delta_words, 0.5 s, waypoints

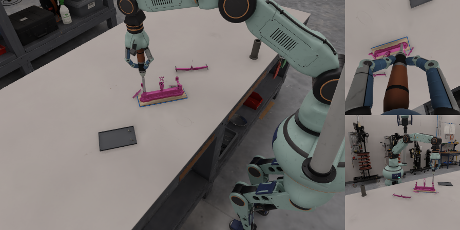R -132 612 861, 2 100 2, -84 1 54, 22, tips 0 -25 145, 15 7 144, -15 7 144. Base. Camera 836, 0 73 69, 100 1 0

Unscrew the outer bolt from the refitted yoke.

R near 5 ccw 52 close 15t498530484i483487488m527475474
